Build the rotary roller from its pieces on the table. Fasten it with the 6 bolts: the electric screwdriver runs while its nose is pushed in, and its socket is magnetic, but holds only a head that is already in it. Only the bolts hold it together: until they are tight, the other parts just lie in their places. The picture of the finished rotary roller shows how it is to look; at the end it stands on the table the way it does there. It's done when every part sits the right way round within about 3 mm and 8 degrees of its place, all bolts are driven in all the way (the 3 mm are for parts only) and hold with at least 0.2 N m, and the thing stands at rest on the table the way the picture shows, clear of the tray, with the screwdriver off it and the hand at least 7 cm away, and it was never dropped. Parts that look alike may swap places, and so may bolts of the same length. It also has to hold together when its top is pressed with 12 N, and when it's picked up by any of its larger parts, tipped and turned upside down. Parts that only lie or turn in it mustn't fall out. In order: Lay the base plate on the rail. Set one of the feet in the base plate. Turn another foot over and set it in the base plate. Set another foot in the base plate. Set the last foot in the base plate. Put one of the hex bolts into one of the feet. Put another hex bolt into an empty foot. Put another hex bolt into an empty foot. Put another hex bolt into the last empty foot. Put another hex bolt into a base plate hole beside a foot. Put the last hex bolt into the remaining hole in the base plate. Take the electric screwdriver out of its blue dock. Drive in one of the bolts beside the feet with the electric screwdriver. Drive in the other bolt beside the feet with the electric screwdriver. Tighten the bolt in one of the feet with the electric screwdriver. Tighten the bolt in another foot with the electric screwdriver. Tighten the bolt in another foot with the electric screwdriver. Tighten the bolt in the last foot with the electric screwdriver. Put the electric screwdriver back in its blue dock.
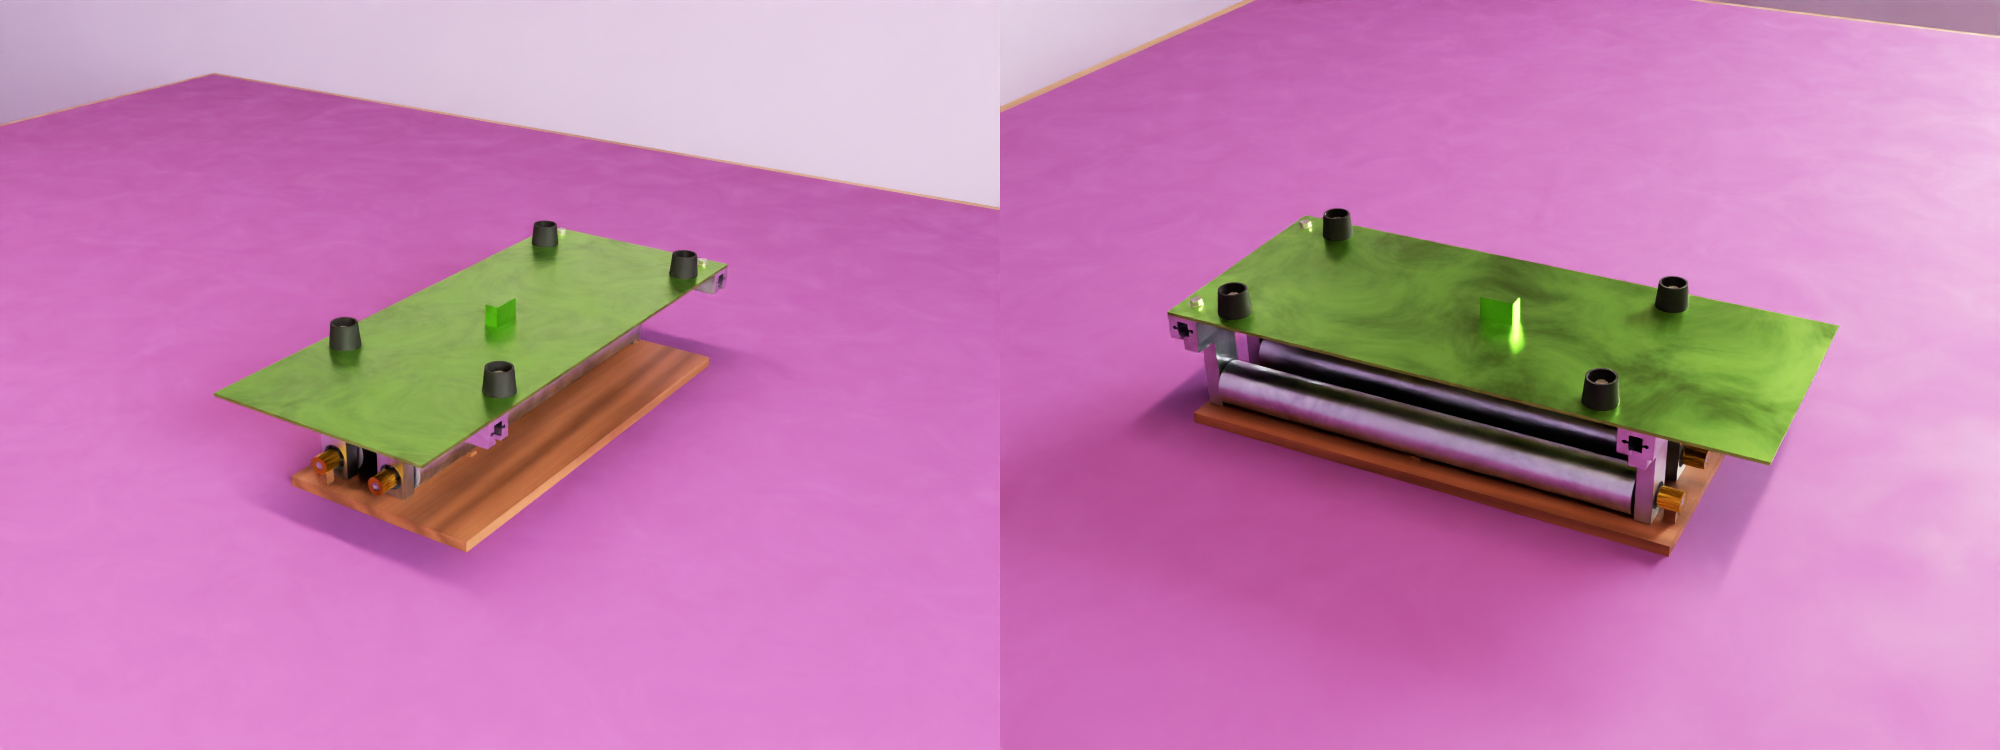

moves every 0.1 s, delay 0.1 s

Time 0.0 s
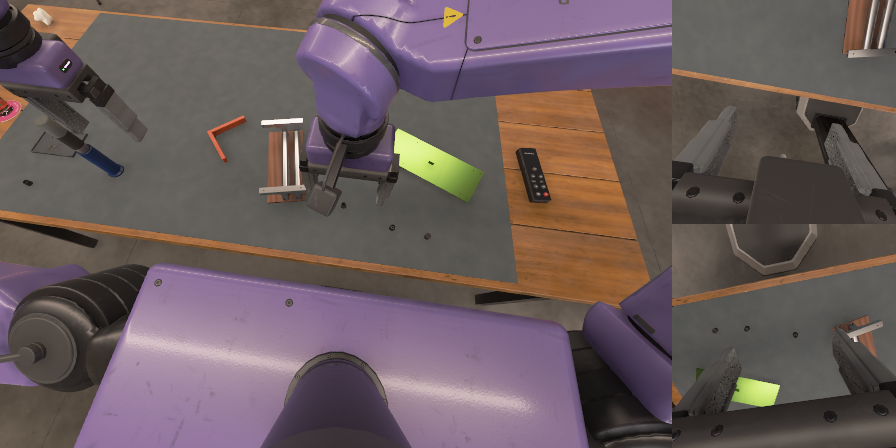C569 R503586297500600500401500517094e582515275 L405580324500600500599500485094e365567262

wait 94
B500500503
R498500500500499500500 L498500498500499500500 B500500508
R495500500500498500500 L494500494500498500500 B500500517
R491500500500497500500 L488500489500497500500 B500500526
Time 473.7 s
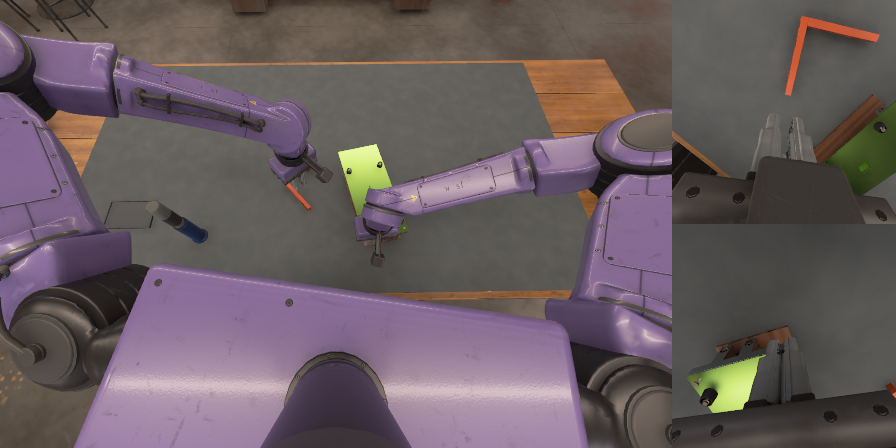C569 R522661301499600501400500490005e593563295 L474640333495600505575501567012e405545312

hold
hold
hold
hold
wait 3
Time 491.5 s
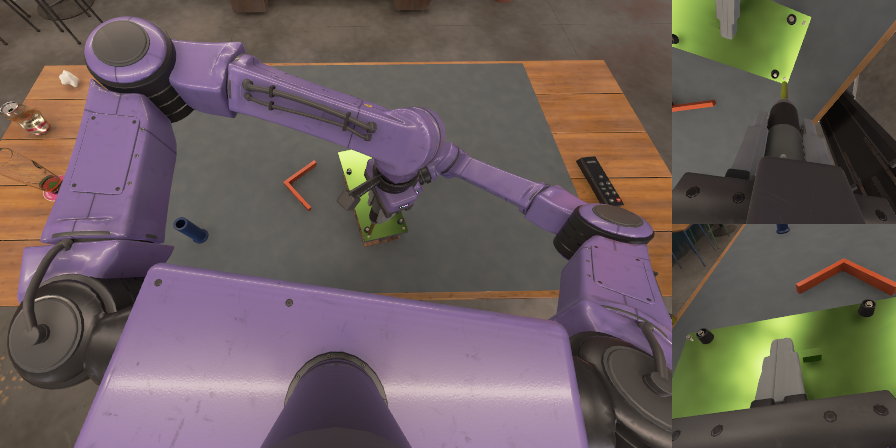C569 R526661335414547480478501597000e605595280 L521618303500600501537501407034e440554322

L502512502e502511502
L502511502
L501510501
L500508501
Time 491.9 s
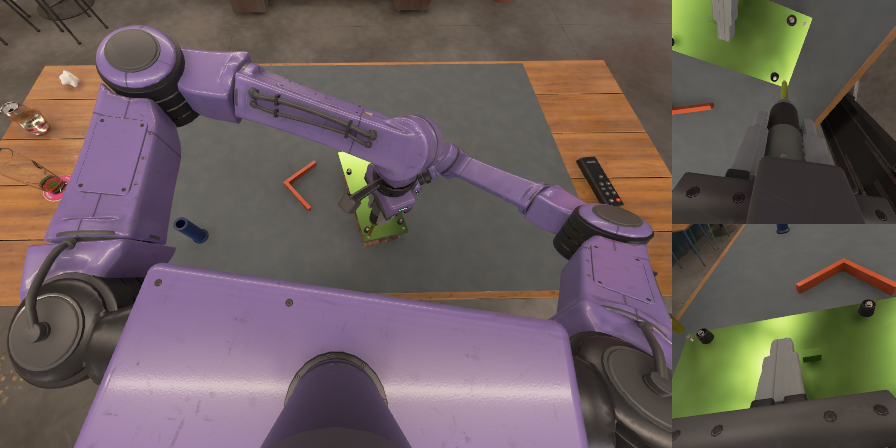C569 R526661335414547480478501597000e605595280 L521622304499600500537501407034e440557323

L500506500
L500504500
L500504500
L500504500
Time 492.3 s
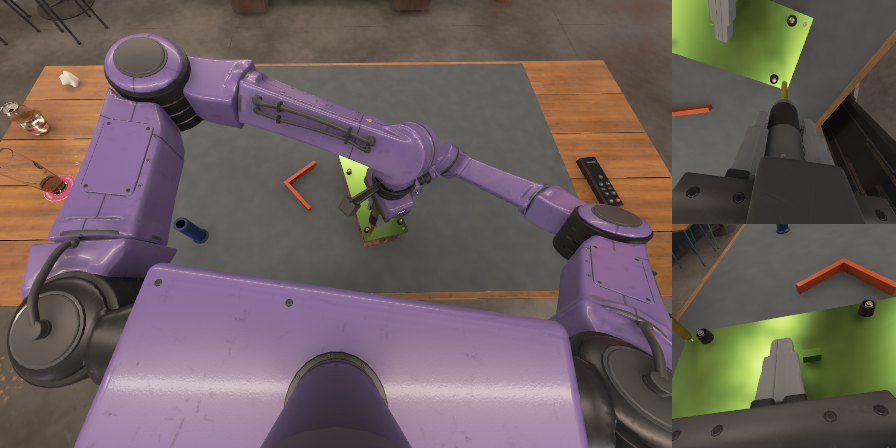C569 R526661335414547480478501597000e605595280 L521625304500600500537501407034e441559323

L499504500
L499506501
L499507501
L499507501
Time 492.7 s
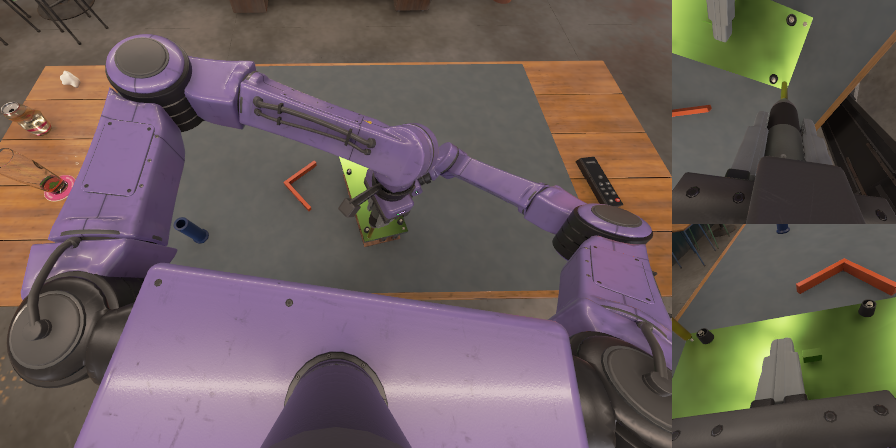C569 R526661335414548480478501597000e605595281 L521625303500600501537501407034e441559323

L499507501
hold
L501505500
hold
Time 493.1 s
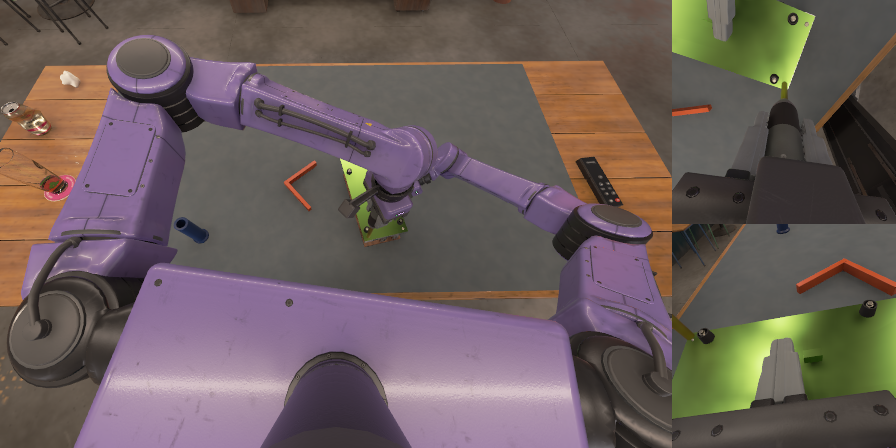C569 R526661335414548480478501597000e605595281 L521626304499600501537501407034e441559323

hold
L500503501
hold
hold
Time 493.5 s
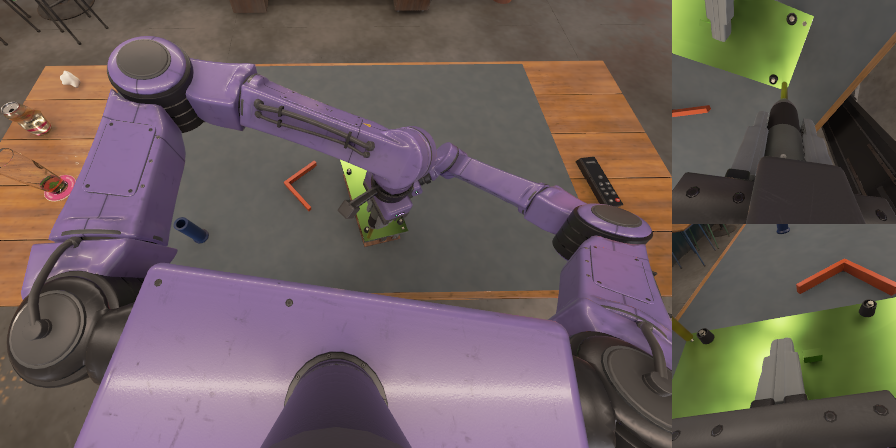C569 R526661335414547480478501597000e605595281 L521627303500600501537501407034e441560323

L500502501
L500501501
L500499501
L500498501
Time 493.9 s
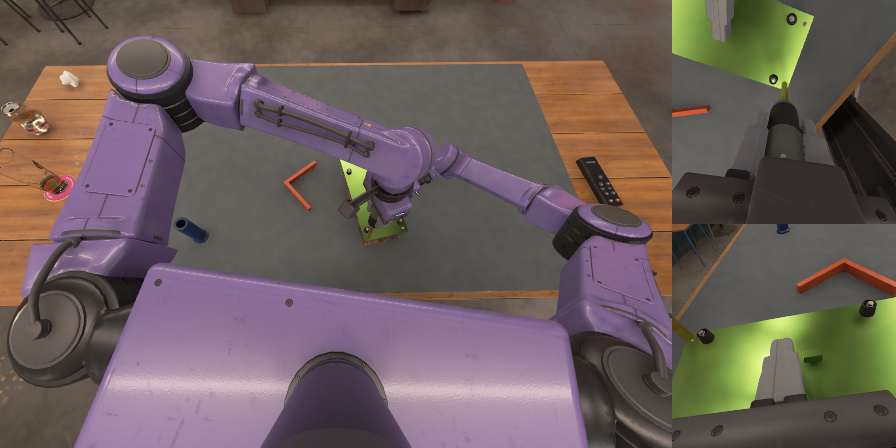C569 R526661335414547480478501597000e605595281 L521626303499600501537501407034e441560323

L500498501
hold
hold
hold
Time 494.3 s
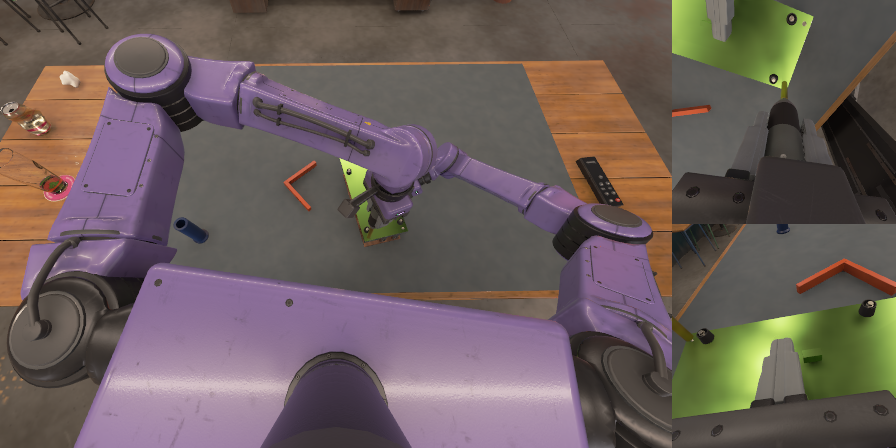C569 R526661335414547480478501597000e605595280 L521626303500600500537501407034e441559323

hold
hold
hold
hold
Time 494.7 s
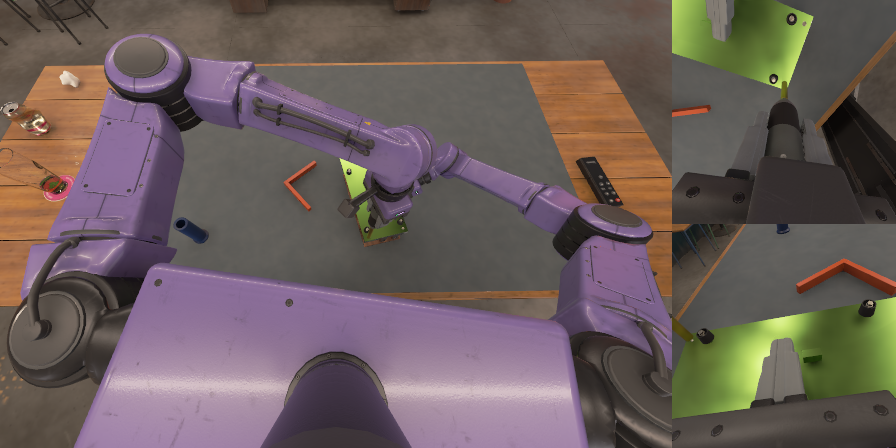C569 R526661335414547480478501597000e605595280 L521626303500600500537501407034e441559323

hold
hold
hold
hold
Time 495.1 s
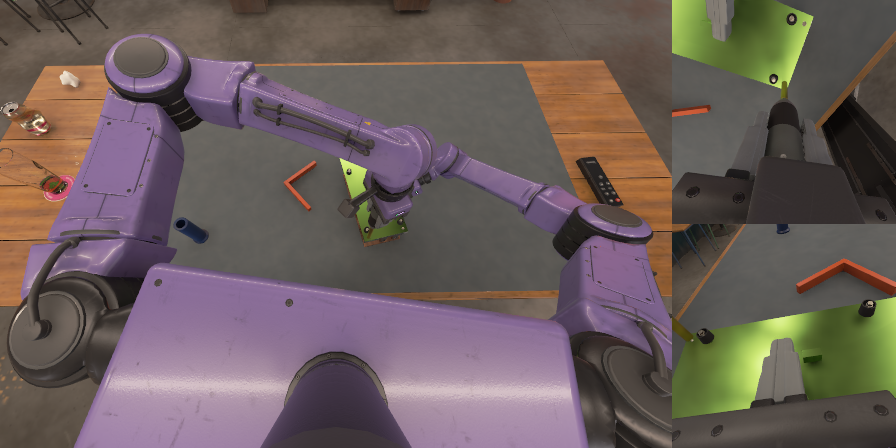C569 R526661335414547480478501597000e605595280 L521626303500600500537500407034e441559323

hold
hold
hold
hold
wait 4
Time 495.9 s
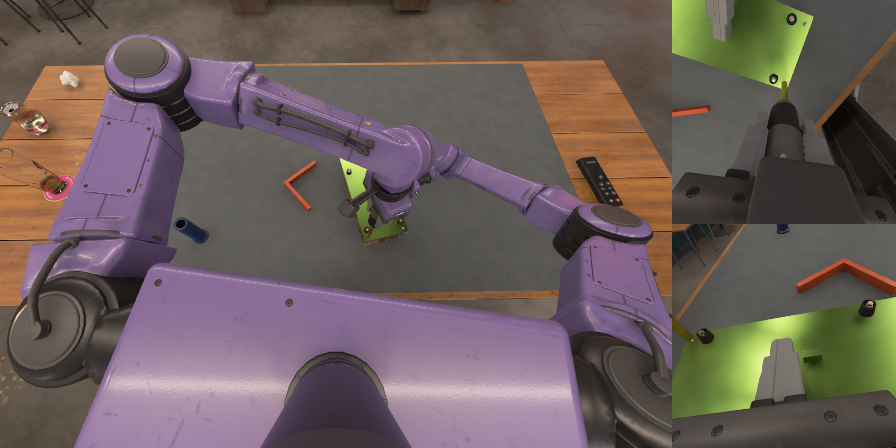C569 R526661335414547480478501597000e605595280 L521626303500600500537500407034e441559323

L500501500
L500502500
L500504500
L500506500
L500507501
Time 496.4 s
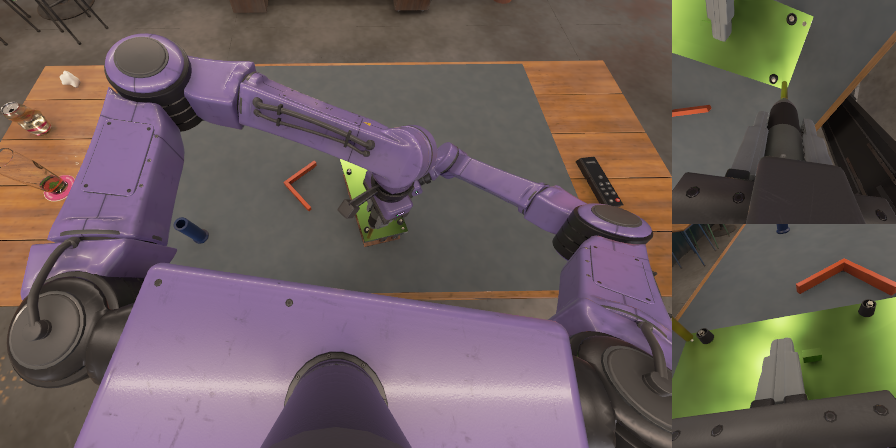C569 R526661335414548480478501597000e605595280 L521626303500600501537501407034e441559323

L500507501
Le499508501
hold
hold
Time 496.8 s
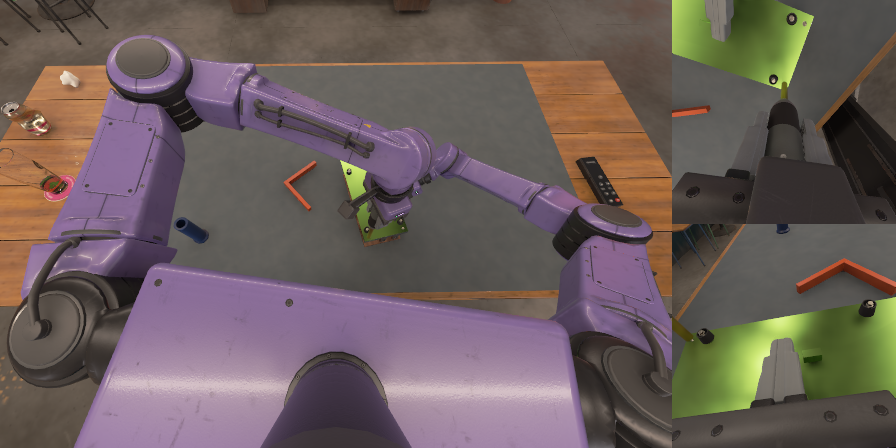C569 R526662335414548480478501597000e605595281 L521627303500600501537501407034e441560323

L500505501
hold
hold
hold
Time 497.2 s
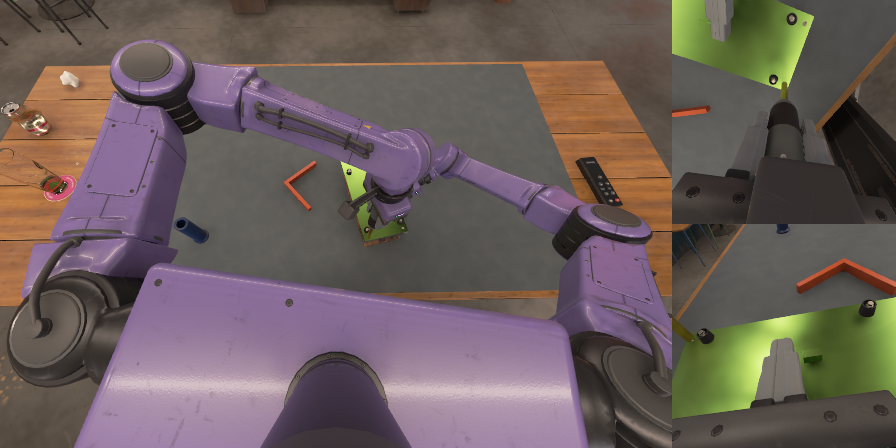C569 R526662335414548480478501597000e605596281 L521627303500600501537501407034e441561323

hold
hold
hold
hold
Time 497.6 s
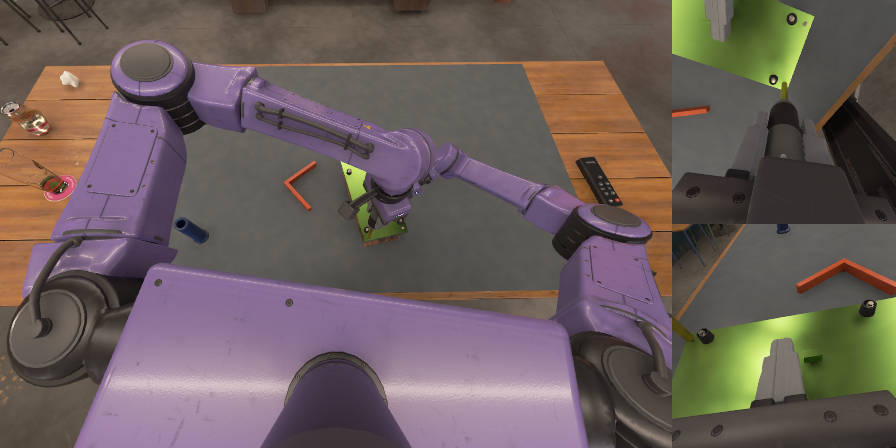C569 R526662335414548480478501597000e605596281 L521627303499600501537501407034e441561323

hold
L499505501
hold
hold
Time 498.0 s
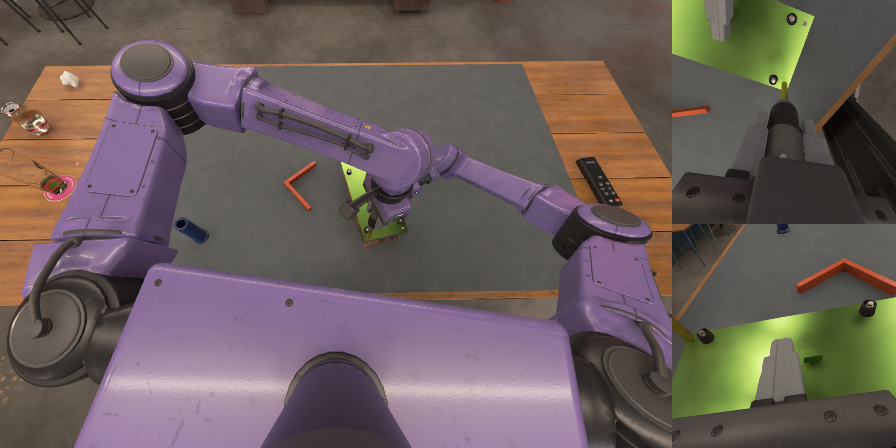C569 R526662335414548480478501597000e605595281 L521627303500600501537501407034e441561323

L500505501
hold
hold
hold
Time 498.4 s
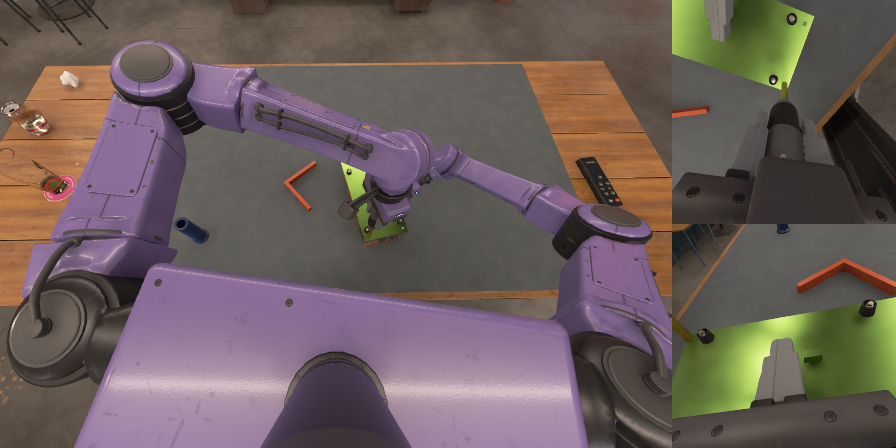C569 R526662335414548480478501597000e605596281 L521628303500600501537501407034e441561323

hold
hold
hold
L500505501
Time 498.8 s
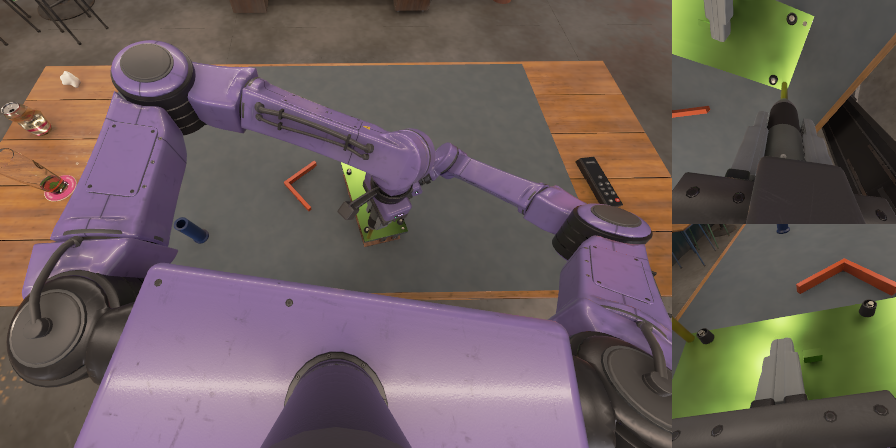C569 R526662335414548480478501597000e605595281 L521628303500600501537501407034e441561323

hold
hold
L500505500
hold
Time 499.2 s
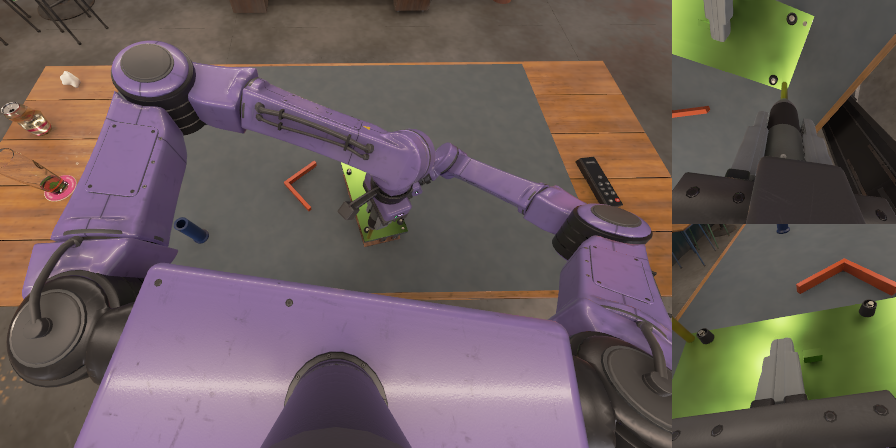C569 R526662335414548480478501597000e605596281 L521628303500600501537501407034e441561323

hold
hold
hold
L500505501
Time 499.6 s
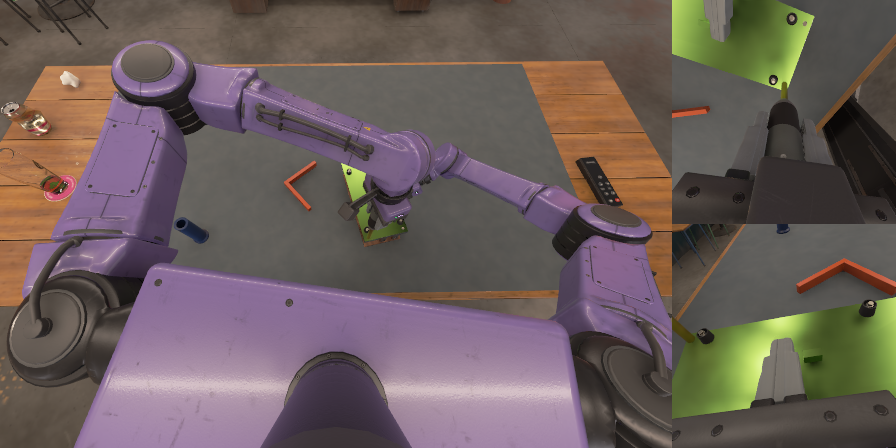C569 R526662335414548480478501597000e605595281 L521628303500600501537501407034e441561323

hold
hold
hold
hold
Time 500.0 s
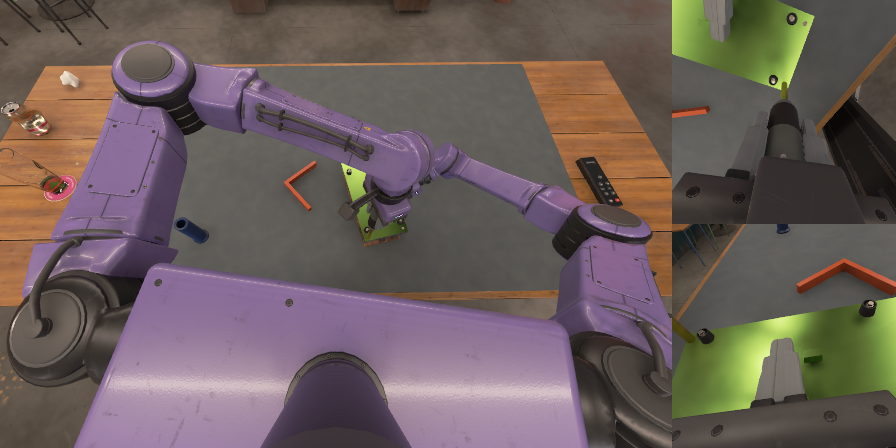C569 R526662335414548480478501597000e605595281 L521628303500600501537501407034e441561323

hold
L500505501
hold
hold
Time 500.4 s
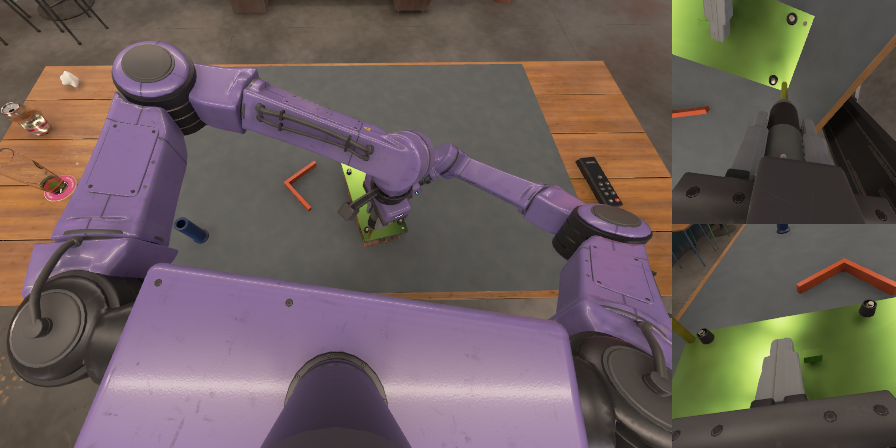C569 R526662335414548480478501597000e605595281 L521628303499600501537501407034e441561323

L500505501
hold
hold
hold
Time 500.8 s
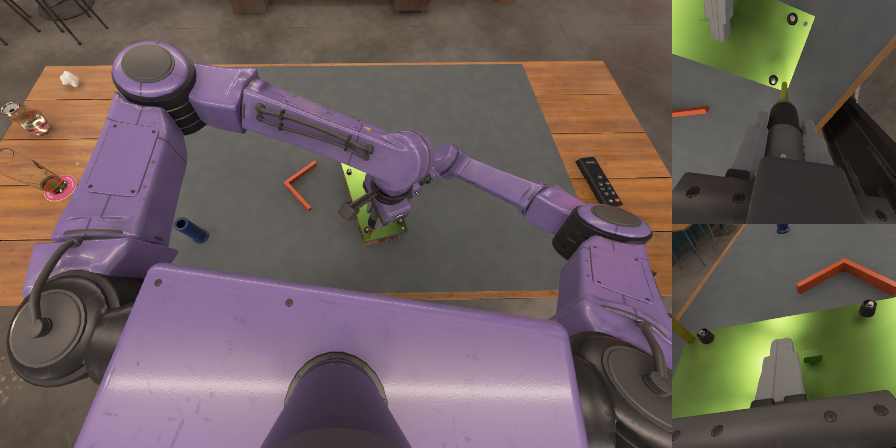C569 R526662335414548480478501597000e605596281 L521628303500600501538501407034e441561323

hold
hold
hold
hold
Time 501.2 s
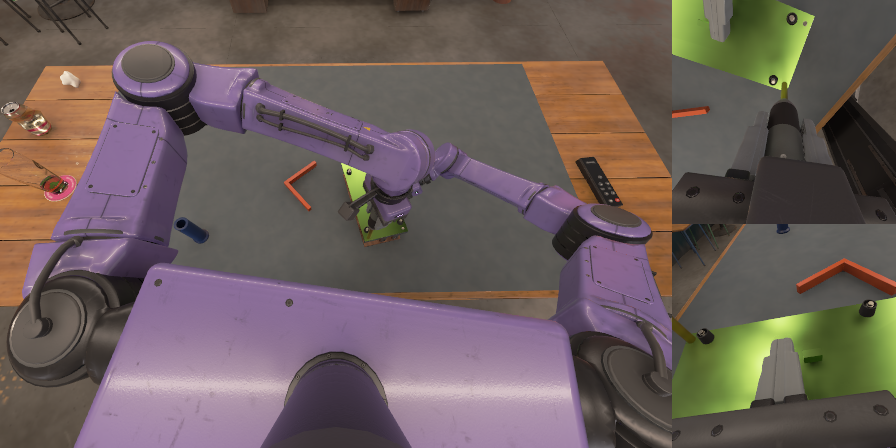C569 R526662335414548480478501597000e605596281 L521628303499600501537501407034e441561323

hold
hold
hold
hold
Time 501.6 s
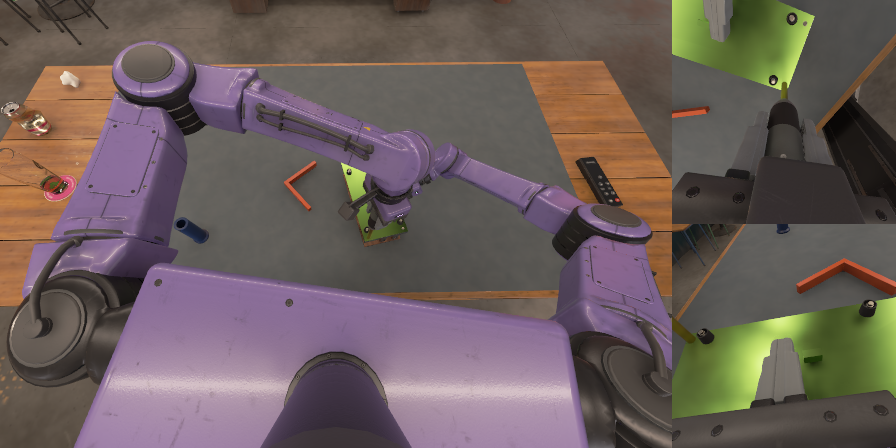C569 R526662335414548480478501597000e605596281 L521628303499600501537501407034e441561323

hold
hold
hold
hold
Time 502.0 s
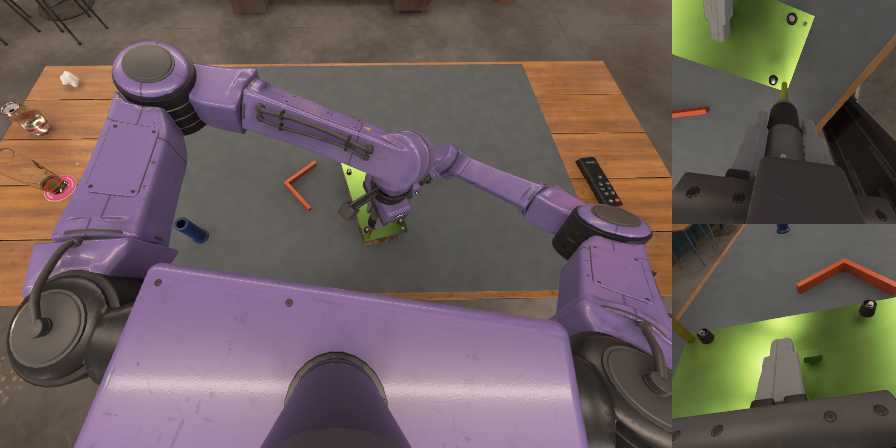C569 R526662335414548480478501597000e605596281 L521628303499600501537501407034e441561323

hold
hold
hold
hold
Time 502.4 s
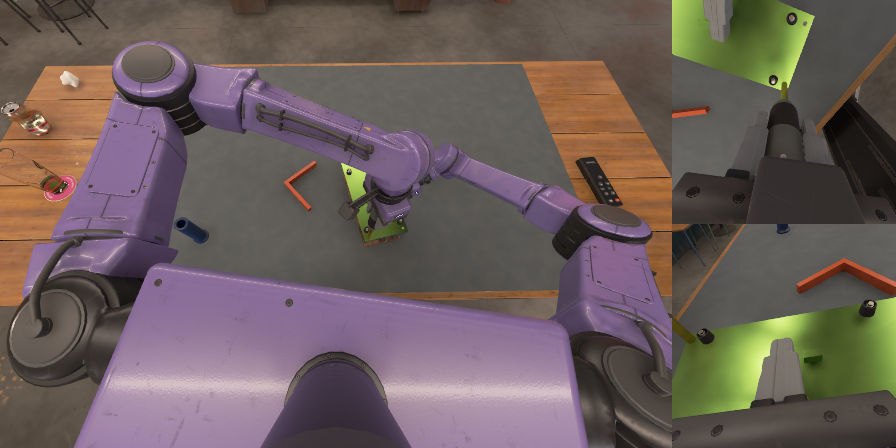C569 R526662335414548480478501597000e605596281 L521628303499600501537501407034e441561323

hold
hold
hold
hold
hold
